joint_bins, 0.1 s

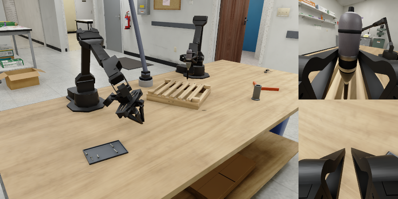R joints -9 24 86 27 65 135, 549 -466 92, 19 39 -90, 44 -85 -28, 12. L joints 60 -10 157 2 -64 -1, 248 150 203, 51 -85 11, -86 -52 0, 35. Camera 1199 -961 512, -71 59 -37, 64 77 0

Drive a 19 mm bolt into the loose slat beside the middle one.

123 132 123 116 131 139 46 128 128 128 128 128 128 96
